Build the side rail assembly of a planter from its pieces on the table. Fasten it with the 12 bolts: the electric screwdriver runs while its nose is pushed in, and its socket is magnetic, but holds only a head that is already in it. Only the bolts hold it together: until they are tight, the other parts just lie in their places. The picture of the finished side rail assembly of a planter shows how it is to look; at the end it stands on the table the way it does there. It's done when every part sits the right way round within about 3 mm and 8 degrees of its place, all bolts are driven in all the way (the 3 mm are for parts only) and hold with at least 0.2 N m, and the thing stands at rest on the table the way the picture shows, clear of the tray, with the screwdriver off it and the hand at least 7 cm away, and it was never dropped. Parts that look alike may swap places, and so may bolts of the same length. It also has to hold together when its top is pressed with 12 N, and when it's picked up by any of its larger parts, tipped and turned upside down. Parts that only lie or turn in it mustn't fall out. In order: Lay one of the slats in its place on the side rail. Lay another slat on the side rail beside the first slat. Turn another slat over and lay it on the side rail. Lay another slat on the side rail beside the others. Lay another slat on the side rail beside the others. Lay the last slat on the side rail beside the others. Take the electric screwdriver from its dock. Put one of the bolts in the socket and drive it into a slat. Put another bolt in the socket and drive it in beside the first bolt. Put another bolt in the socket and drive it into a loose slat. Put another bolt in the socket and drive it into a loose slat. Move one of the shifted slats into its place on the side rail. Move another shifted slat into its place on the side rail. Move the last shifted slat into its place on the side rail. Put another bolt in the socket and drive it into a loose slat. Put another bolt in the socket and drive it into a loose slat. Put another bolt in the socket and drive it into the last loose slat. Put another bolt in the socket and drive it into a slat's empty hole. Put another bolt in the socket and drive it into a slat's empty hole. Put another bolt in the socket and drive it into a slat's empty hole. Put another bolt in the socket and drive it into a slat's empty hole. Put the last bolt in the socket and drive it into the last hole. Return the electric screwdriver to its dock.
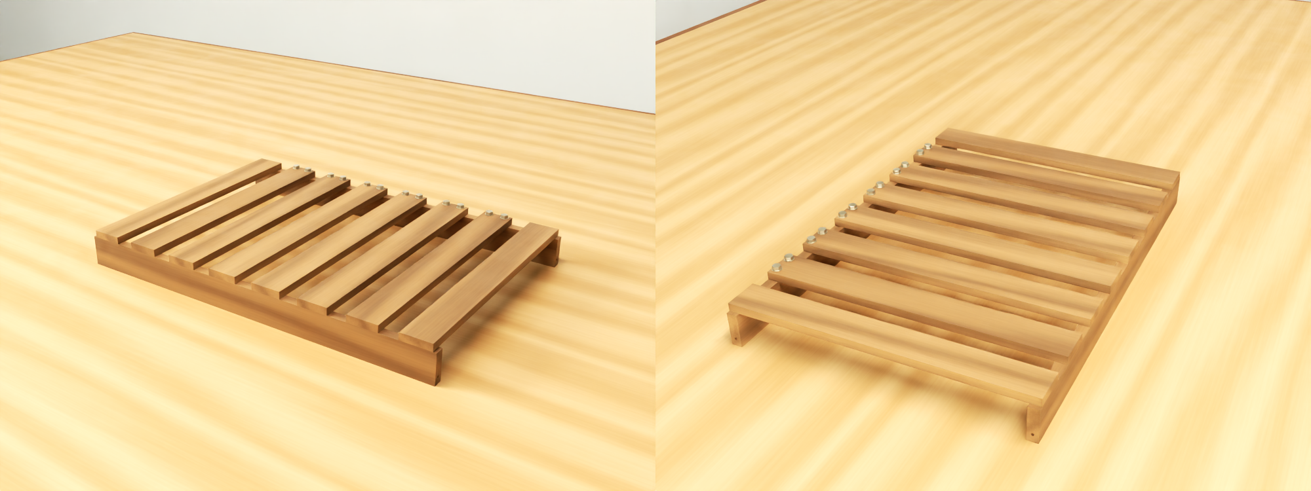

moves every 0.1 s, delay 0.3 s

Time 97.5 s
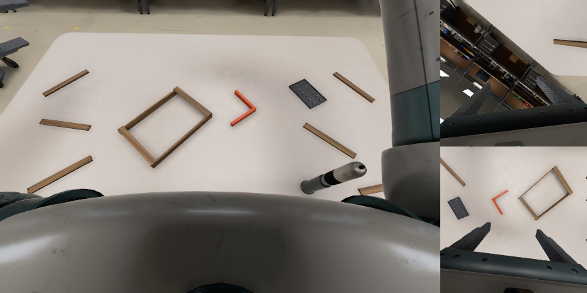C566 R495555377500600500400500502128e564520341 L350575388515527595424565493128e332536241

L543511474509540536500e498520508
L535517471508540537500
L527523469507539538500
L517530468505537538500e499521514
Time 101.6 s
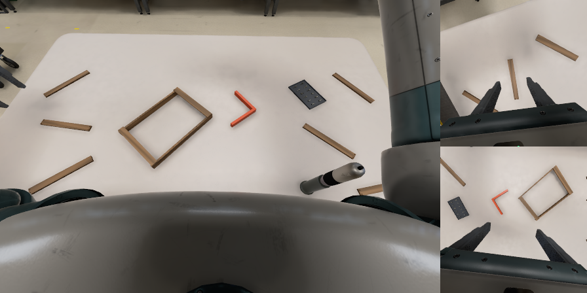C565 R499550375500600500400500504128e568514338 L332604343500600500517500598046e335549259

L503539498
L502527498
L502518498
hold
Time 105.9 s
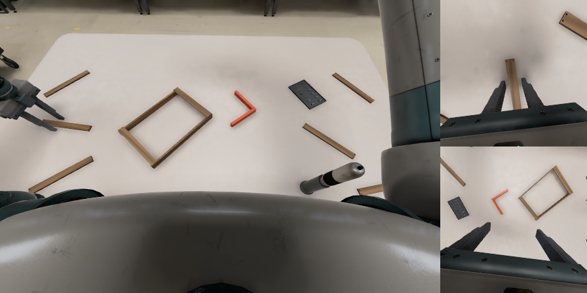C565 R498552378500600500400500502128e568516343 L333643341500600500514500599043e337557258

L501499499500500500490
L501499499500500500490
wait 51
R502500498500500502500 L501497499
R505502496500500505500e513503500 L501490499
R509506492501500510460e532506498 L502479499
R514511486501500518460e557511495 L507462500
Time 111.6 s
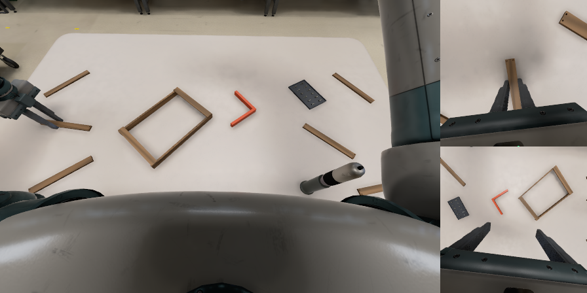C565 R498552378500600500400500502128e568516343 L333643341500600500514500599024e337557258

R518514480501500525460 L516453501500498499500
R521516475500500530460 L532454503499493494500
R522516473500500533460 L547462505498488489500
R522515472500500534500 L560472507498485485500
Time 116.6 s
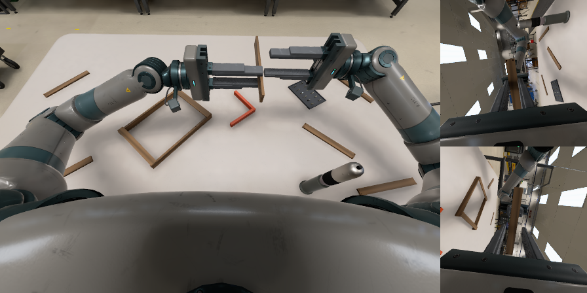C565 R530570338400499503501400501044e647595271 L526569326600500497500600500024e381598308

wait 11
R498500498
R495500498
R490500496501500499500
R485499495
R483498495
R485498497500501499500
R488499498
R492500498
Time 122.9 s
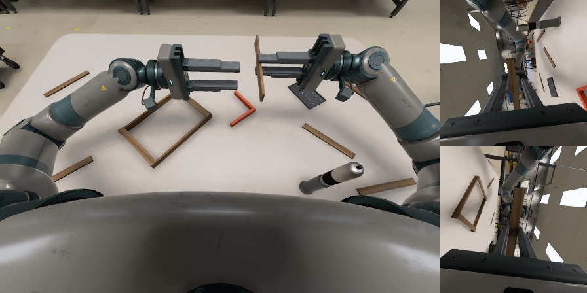C565 R523570337400501504499400500024e645596274 L511569327600501497499600500044e370598297

hold
hold
hold
hold
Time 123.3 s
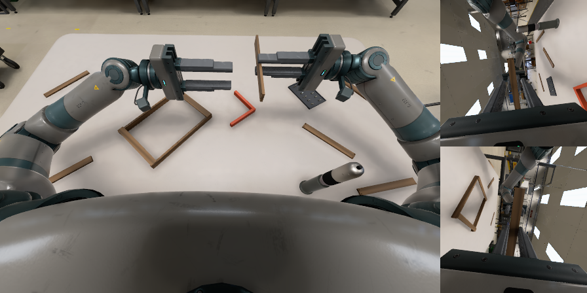C565 R523570337400501504499400500024e645596274 L508569327600500497500600500044e368598294

hold
R500500499
L500500499
Re498497498 Le502499497
R499500499
Re497492495 Le502495492
Re496491494 Le503495490
Re496489493 Le503492488
Re495488492 Le504492487
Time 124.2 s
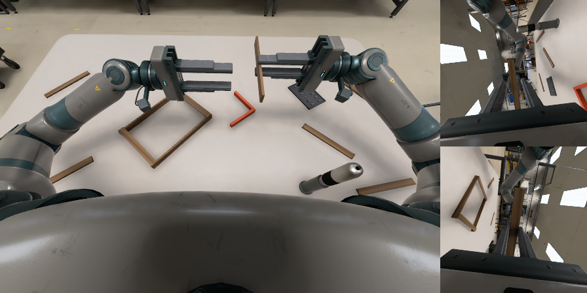C565 R524570337400501504499400500024e645596273 L508570327600500497500600500044e368598294

Re495487492 Le504491487
R500500499e495486492 Le505490486
Re494485492 L500500499e505489485
Re493485492 Le505488485
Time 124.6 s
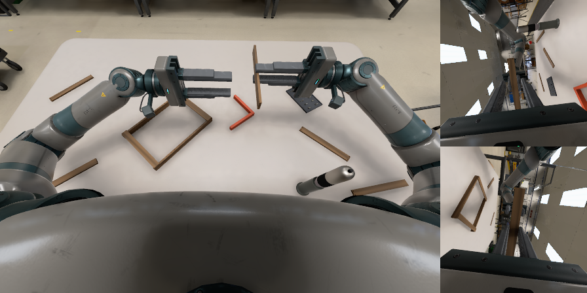C565 R521578341400500503500400500024e642600277 L506577331600500498500600500044e367603294

Re493484492 Le506487485
Re493484492 Le506487486
Re493484493 Le506487486
Re494485494 Le505487487
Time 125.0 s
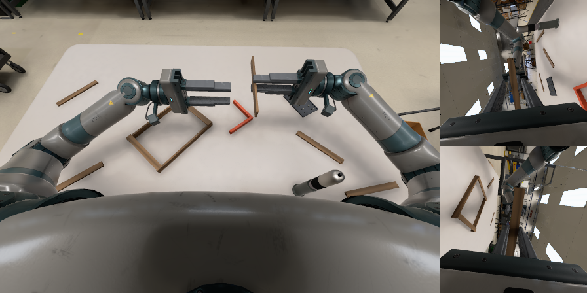C565 R523587339400500504500400500024e642604271 L508586329600500497500600500044e370609288

Re494486495 Le505488489
Re494488496 Le505489491
R500498499 L500499499
Re496491497 L500498499e504492494
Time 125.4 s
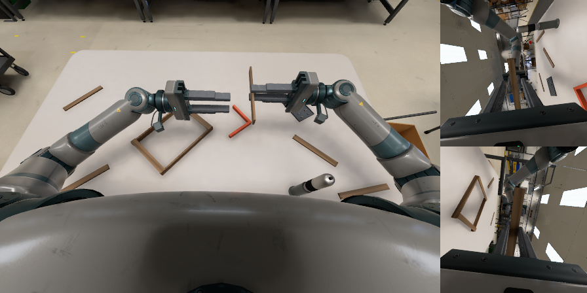C565 R517595343400500504500400500024e634607272 L502594333600500497500600500044e365613287

hold
hold
hold
hold
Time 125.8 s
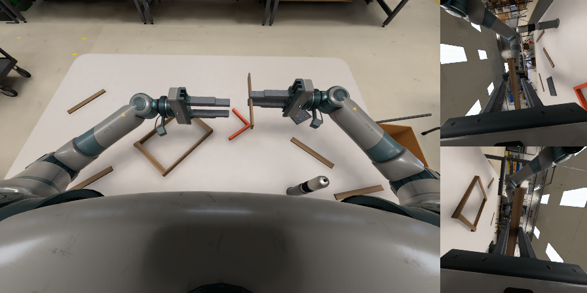C565 R521603340400500504500400500024e636611267 L506602330600500497500600500044e371617282

hold
hold
hold
L499499499
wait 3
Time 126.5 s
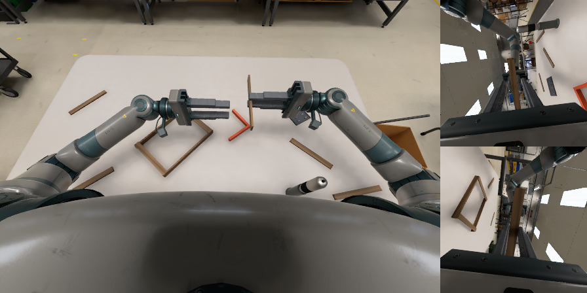C566 R525604343400501505499400500024e639612268 L510603333600500495500600500044e374618287

hold
Re503492503
Re508484506
Re512479508
Re511481508
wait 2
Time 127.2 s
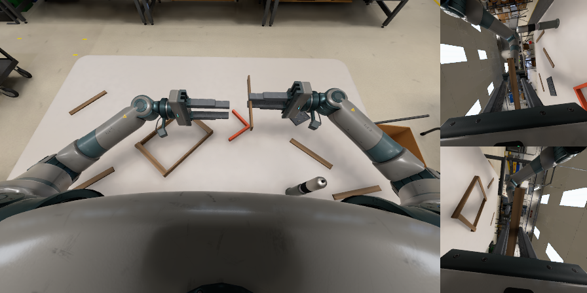C566 R525604343400501505499400500024e640611269 L510603333600500495500600500044e374618286

hold
hold
hold
hold
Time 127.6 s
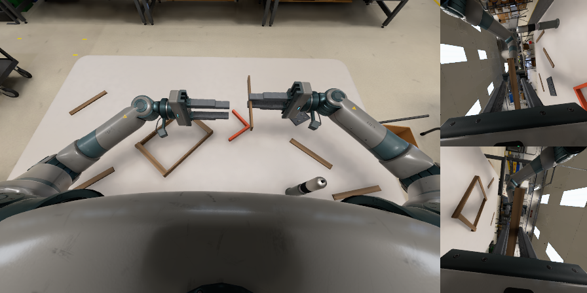C566 R525605343400501505499400500024e643606270 L510604333600500495500600500044e374619286

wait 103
R497502498501500498500 L496501501501500501500
R494507496503500495500 L491503504502500503500
R488515493506499488500e500496509 L479508511504500507500
R482523491510498480500 L466513518506500512500
R476530488514497473500 L455518524508501517500
R473534487516496468500 L448521529509501519500
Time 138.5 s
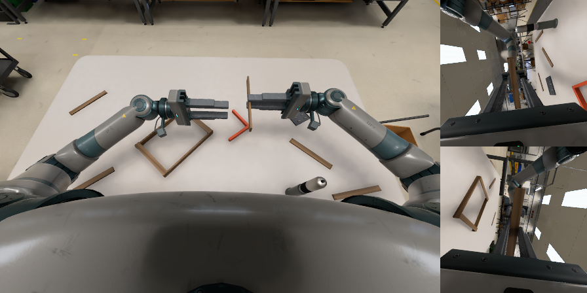C566 R524607342400505505495400498024e643605271 L507605335600503495497600502044e373617287

R473536486516494466500 L445523531510502521500
R474537486516493466500 L443525531510503521500
R475537487516491466500 L441525531510503522500
R475537488515490466500 L441525531510504521500
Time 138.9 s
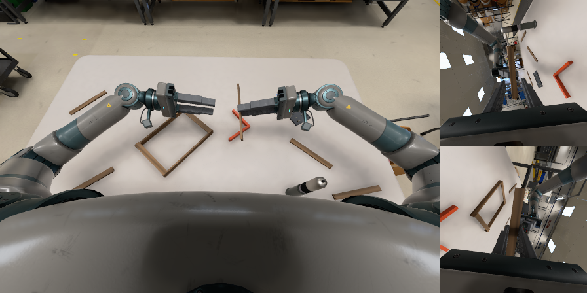C566 R517615339405530504469406485024e644600277 L495610342598519495481598510044e366609288

R475537488514489465500 L440524531510504522500
R476537487513488465500 L440524531510505522500
R476537486512487465500 L440524530509505522500
R477536487510485465500 L440525530509505522500
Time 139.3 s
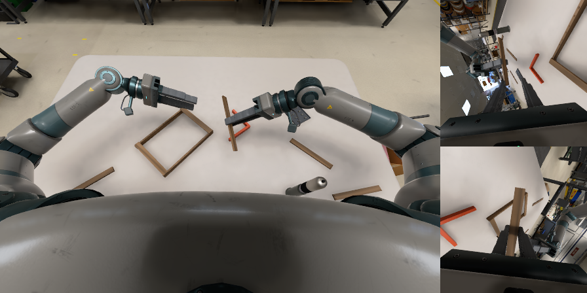C566 R509627335422562502441427467024e638595293 L477618353591541496461589522044e360598291

R476534486508484466500 L440525530508506522500
R477532486507483466500e410485559 L440524530508506522500
R478530486506483466500 L440524530507507522500
R480529486504483467500 L440522530507507522500
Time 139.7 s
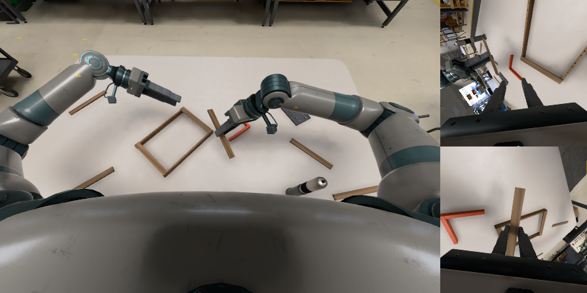C565 R498641329454589500425461446024e612596319 L454628361577564498441573533044e356590290

R483525488503485471500 L440522531507508522500
R487519490501488478500 L440523532507508522500
R492511493501492486500 L440524533506508522500
L440524533506508522500
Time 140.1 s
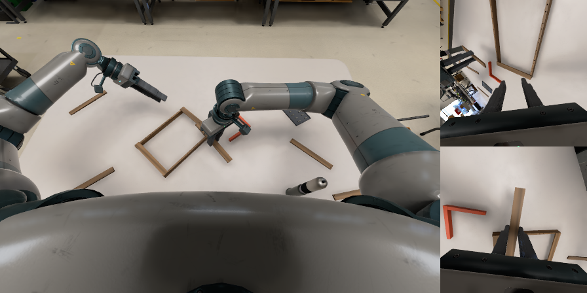C565 R491651325487599499428490431024e583592333 L435637371561580498429555543044e357586294

L439523533505509522500
L439521532505509522500
L439520531504509522500
L439520531504509522500
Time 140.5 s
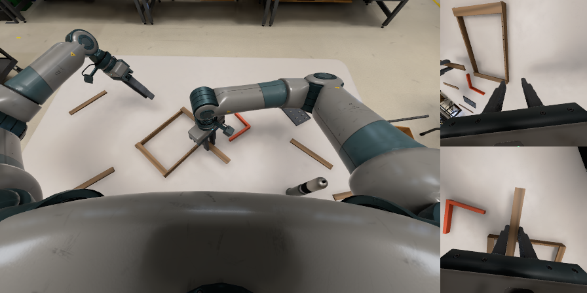C565 R489654323500600500433500426024e573590335 L416645381541591499423535553044e360583301

L441519531503510522500
L442518529503510522500
L451515525502508519500
L462512519502506515500
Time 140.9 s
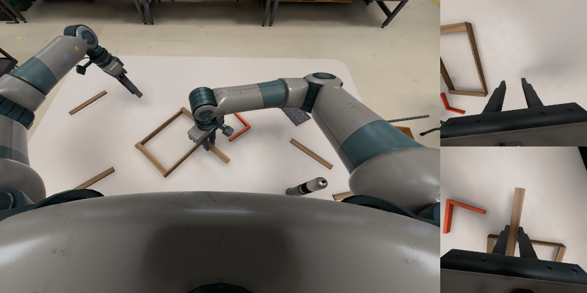C565 R489654323500600500433500426024e572590335 L398651390522598499423518561044e364581306

L476508512501504510500
hold
L496501502501501503500
hold
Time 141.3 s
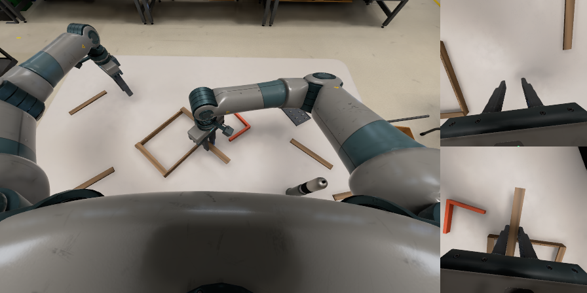C565 R489654323500600500432500426024e572590335 L383656398503600499426503567044e369579313

hold
hold
hold
hold
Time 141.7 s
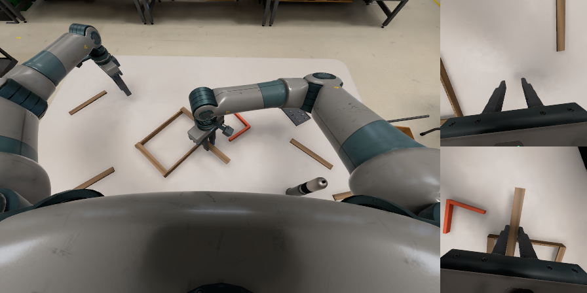C565 R489654323500600500433500426024e572590335 L381657399500600500427500568044e370579314

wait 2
B500506500
B500516500
L499499499 B499529500
B499541501
B499551501
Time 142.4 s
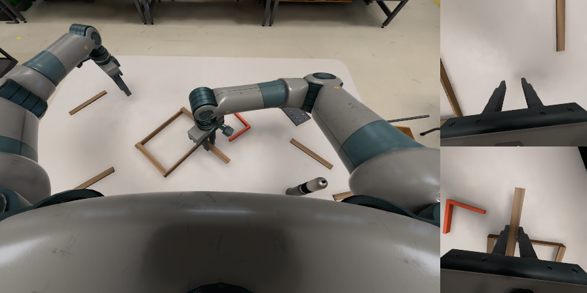C565 R488654323499600500432499426024e570590335 L380656399499600500427500568044e368579314

B499558501
B498562501
B498563502
B498561502
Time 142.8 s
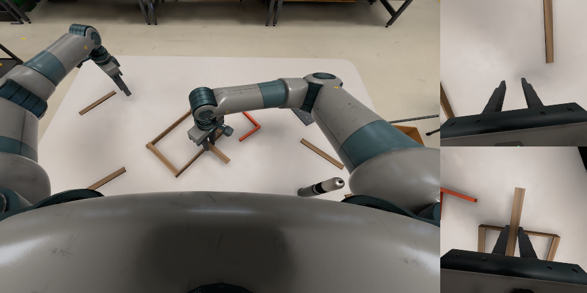C565 R486657326499600500433499426024e569593339 L377659402499600500427500568044e367582317

R502499499500500500500 B499556501
B499548501
B499538501
B499526501
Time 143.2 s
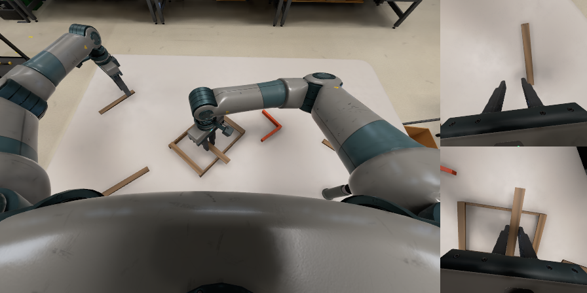C565 R483652325500600500432500427024e564588336 L375655401500600500427500569044e362577316

B500513500
hold
hold
hold
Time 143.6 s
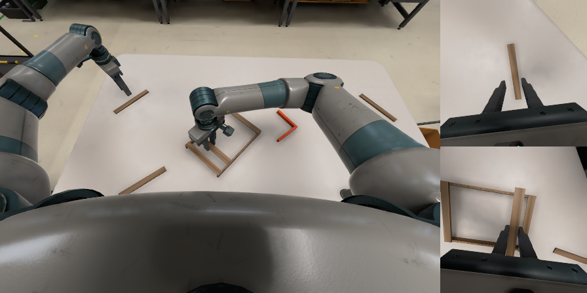C565 R492657324500600500433500426024e576593336 L383659398500600500427500568044e374581314

hold
hold
hold
hold
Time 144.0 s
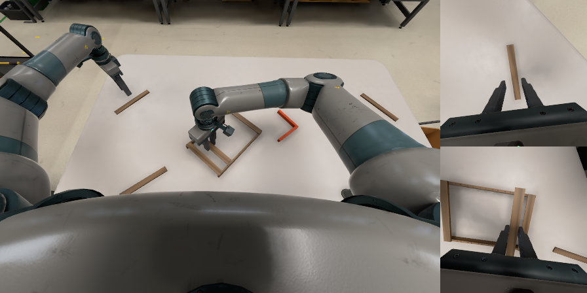C565 R492657324500600500433499426024e575593336 L383659399500600500427500568044e373581314

hold
hold
hold
hold
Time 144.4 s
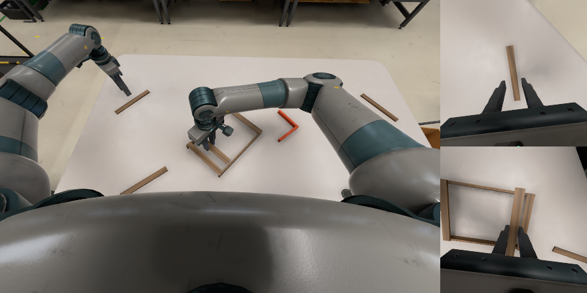C565 R492657324500600500433500426024e575593336 L383659398500600500427500568044e374581314

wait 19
R500502499 L501496499
R499506500 L501492500
R498514501 L500494503
R497521502500501500500 L500501506500501501500
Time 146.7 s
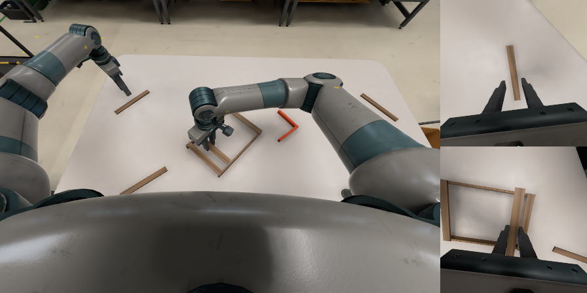C565 R492657324500600500433500426024e575593336 L383659398500600500427500568044e373581314

R498525501 L499509506
R498524500 L500514505
R499519500 L500514502
R500514500 L500511500
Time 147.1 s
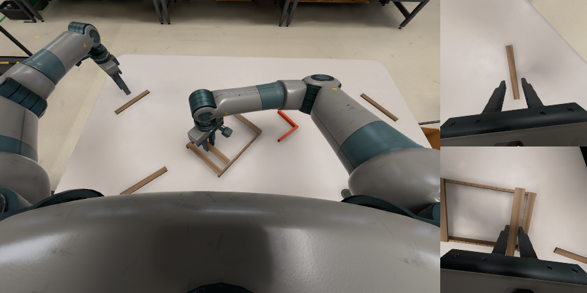C565 R491661324500600500433500426024e574595335 L382659400500600500427500568044e375581315

L500507498
R501504500
hold
R501500499 L501499499
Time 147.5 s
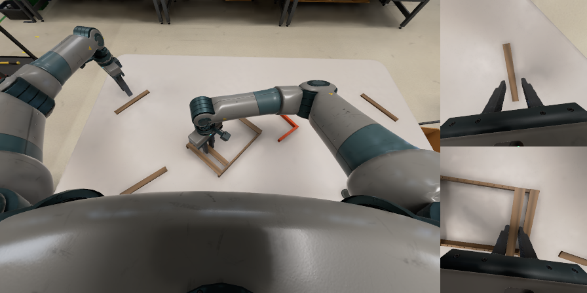C565 R490667324500600499432500426024e574598334 L382663401499600499427500568044e377582316

hold
hold
hold
hold
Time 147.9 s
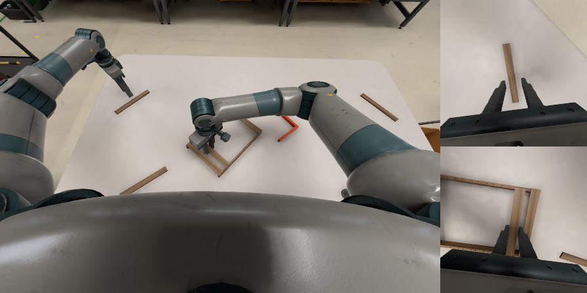C565 R490668325500600500432500426024e574598334 L382664401499600500427499569044e377583316

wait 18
R502499498
R504500496
R505501495
R504504495
R503506497
R502508498
R501508499
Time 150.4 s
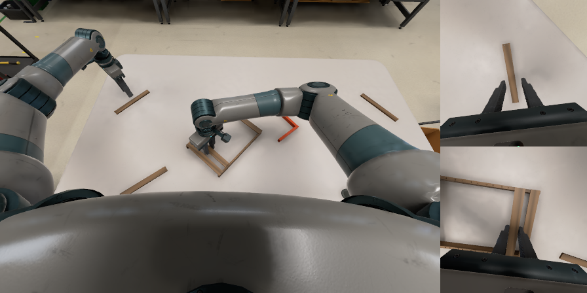C565 R491669324500600500432500426024e575599334 L382664401499600500427499569044e377583316

R501507499
R501506499
R501505499
R501504499
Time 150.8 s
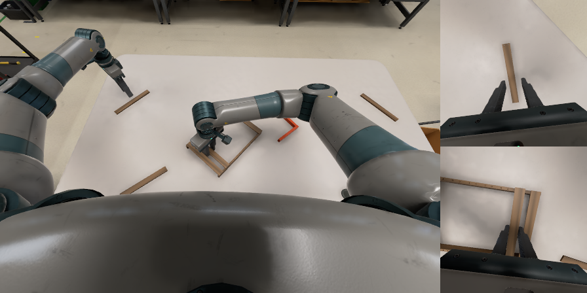C565 R492671323500600500432500426024e575600333 L382664401499600500427499569044e377583316

hold
hold
hold
hold
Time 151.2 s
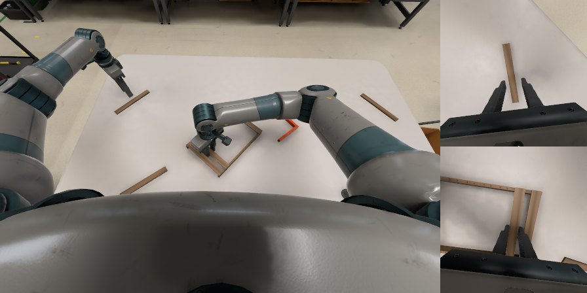C565 R492673323500600500432500426025e575600333 L382664401499600500427499569044e377583316

hold
Re497483509
hold
hold
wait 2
